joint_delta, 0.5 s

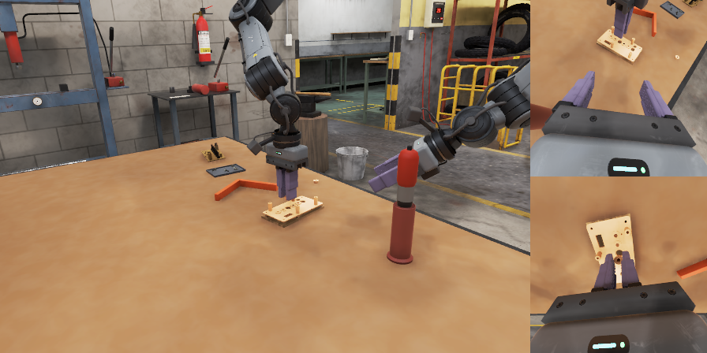R joints 49 5 -100 66 -59 -32 -46, 354 9 56, 1 0 -100, 20 -98 0, 15. L joints 9 61 -94 104 27 3 -149, 222 176 115, 49 -66 -57, -80 -60 0, 80. Torso joints 616. Base. Camera 819 714 400, -47 -82 -33, -86 51 -4

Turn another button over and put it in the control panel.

R486489486460533511471498 B500500500
